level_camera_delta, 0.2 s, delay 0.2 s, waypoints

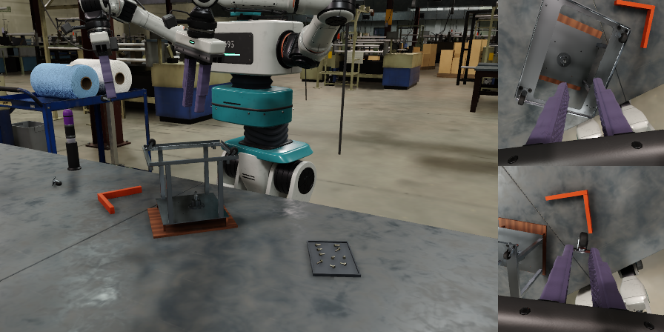R -402 153 1246, 15 98 -14, -27 17 95, 23. L -137 154 1050, -15 98 13, -72 -20 67, 36. Base. Camera 459, 0 29 96, 100 0 0

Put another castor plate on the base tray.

R568496459466428496478 L505472505530435504493 B500500500
